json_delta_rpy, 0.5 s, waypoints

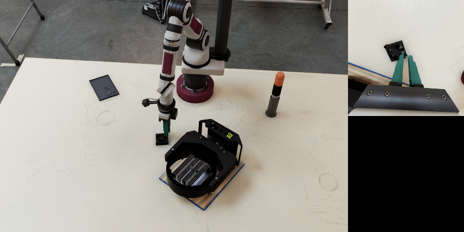R 282 -99 28, 0 0 -100, -98 21 0, 12. Camera 1338 30 1267, -68 -6 -73, -9 100 0

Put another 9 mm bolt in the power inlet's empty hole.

{"arm": {"position": {"x": 0.0, "y": 0.2, "z": 2.3}, "rotation": {"roll": 0.0, "pitch": -0.5, "yaw": 0.0}, "grip": 0.00}}
